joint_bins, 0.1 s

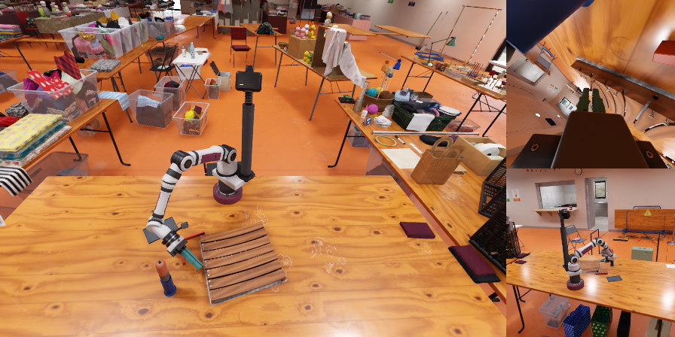R joints -7 61 85 47 81 -26, 414 268 78, -17 86 -47, -70 -44 -56, 6. Camera 667 728 979, -61 -50 -62, -66 75 5

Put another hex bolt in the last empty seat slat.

124 135 122 138 136 145 0
